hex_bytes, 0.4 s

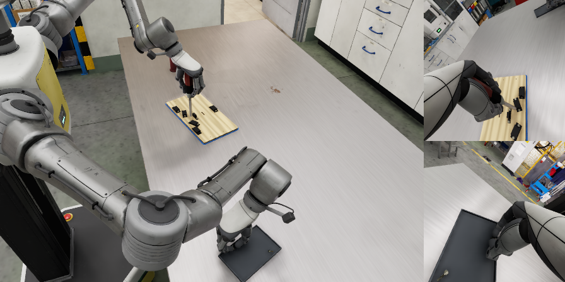R 60 787 433, 2 100 -3, -91 0 -41, 0, tips 18 39 122, 19 62 124, 7 47 80, -11 43 71. L -82 642 977, -2 100 4, -92 -4 38, 19, tips 15 -30 134, 26 -66 134, 7 -66 135, -11 -47 60. Base. Camera 794, 0 67 74, 100 0 0

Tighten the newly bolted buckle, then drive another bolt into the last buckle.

7FD800820800800800FFD80F8498018157BD7EC80080080080080080087F6A3852800800800F58800800800800800800800800800800800800800800800
